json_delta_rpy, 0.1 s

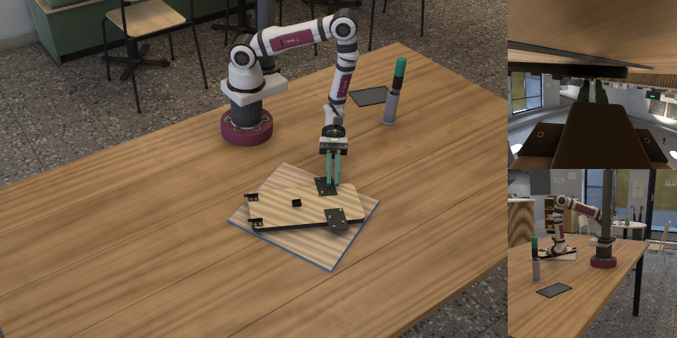R 383 39 44, 73 -59 -34, 64 77 3, 10. Camera 1183 -754 1045, -63 42 -65, 55 83 0

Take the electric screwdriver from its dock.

{"arm": {"position": {"x": -1.3, "y": -0.2, "z": 4.6}, "rotation": {"roll": 0.0, "pitch": 0.0, "yaw": -0.5}}}
